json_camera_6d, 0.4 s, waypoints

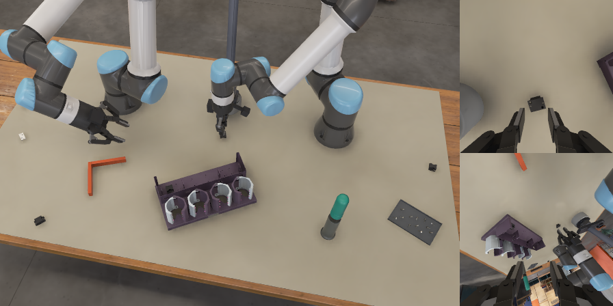R -334 -67 1269, 70 32 64, 21 -95 24, 42. L -26 -100 1544, -1 59 81, -19 79 -58, 36. Camera 2011, 0 -59 -81
{"right": {"position": [-0.334, -0.067, 1.269], "rotation": [-0.680, 0.035, 0.732, 0.213, -0.946, 0.243], "gripper": 0.042}, "left": {"position": [-0.026, -0.100, 1.544], "rotation": [0.981, 0.159, -0.108, -0.192, 0.794, -0.577], "gripper": 0.036}}

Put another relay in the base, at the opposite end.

{"right": {"position": [-0.335, -0.068, 1.269], "rotation": [-0.685, 0.030, 0.728, 0.215, -0.946, 0.241], "gripper": 0.042}, "left": {"position": [-0.026, -0.094, 1.552], "rotation": [0.583, 0.661, -0.472, -0.813, 0.468, -0.347], "gripper": 0.036}}
